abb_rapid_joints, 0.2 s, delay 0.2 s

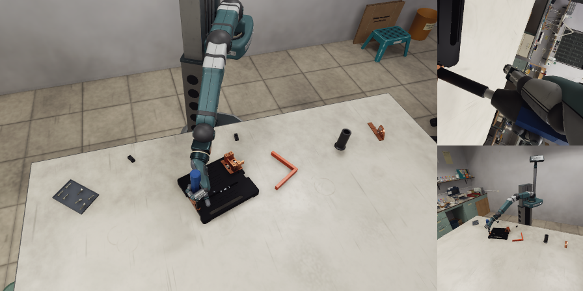R joints 85 77 45 -10 -73, 113 -867 138, -51 -73 -46, 82 -57 0, 0, tips 66 96 78, 21 34 82, 4 31 72. Torso joints 636. Base. Camera 350 -1351 1047, -16 63 -76, 97 25 0
MoveAbsJ [84.6,76.5,45.1,-9.9,-72.6], vmax, fine, tool0;
g_MoveTo 0.0;
Set_thumb [66.2,95.9,78.4];
Set_index [20.6,34.0,82.0];
Set_middle [4.4,30.8,71.9];
Set_torso [636.0];
Set_base [0.0,0.0,0.0];

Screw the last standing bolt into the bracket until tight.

MoveAbsJ [84.6,77.1,44.6,-9.8,-72.8], vmax, fine, tool0;
Set_thumb [63.6,95.6,80.2];
Set_index [21.9,34.7,71.5];
Set_middle [5.6,34.1,61.7];
